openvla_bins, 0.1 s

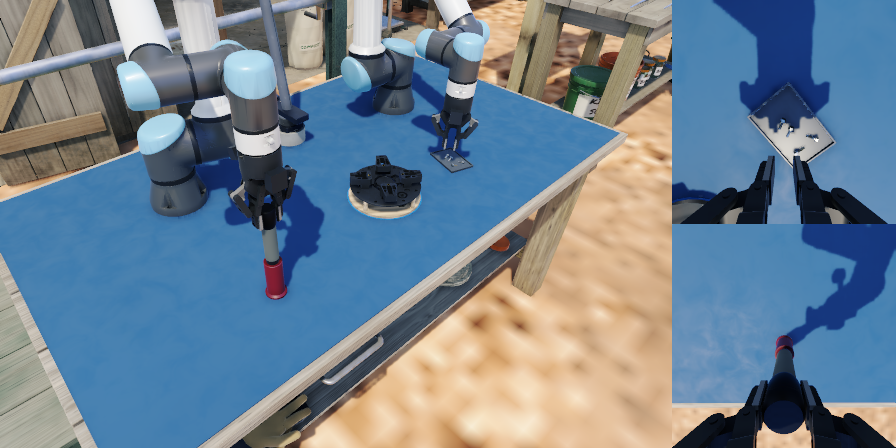R -130 -19 896, 0 76 64, 75 -43 50, 35. L 332 -239 1373, -1 76 65, 97 17 -18, 20. Camera 788, 0 -76 -65

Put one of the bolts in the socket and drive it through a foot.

128 128 128 128 128 128 76 130 130 132 128 128 128 59
